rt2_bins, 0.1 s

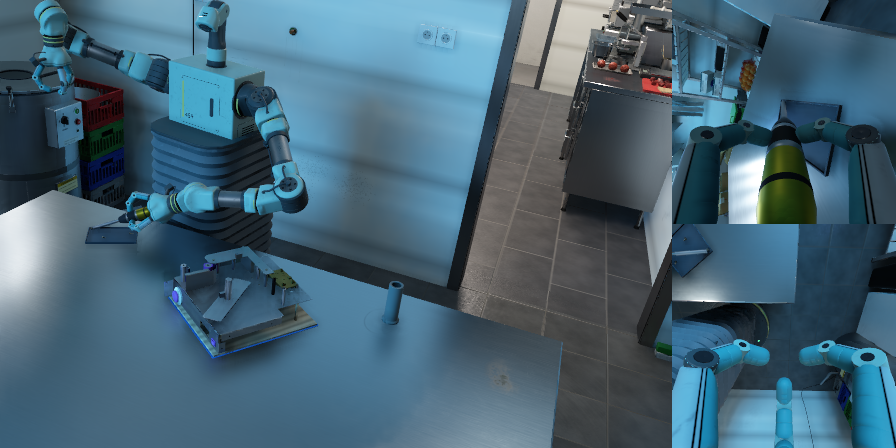R 356 -370 348, 0 0 -100, -34 -94 0, 36, tips 0 -26 133, 23 13 133, -22 13 133. L 446 23 69, 30 -84 -45, -82 2 -57, 28, tips 0 22 133, 17 -12 131, -22 -6 130. Base. Camera 1734 1353 1025, -80 -39 -46, -49 86 11

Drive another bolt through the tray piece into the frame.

0 128 128 128 128 128 128 190 128 128 128 128 128 128 128 128 128 127 129 128 128 128 128 231 128 128 128 128 128 128 128 128 128 128 128 128
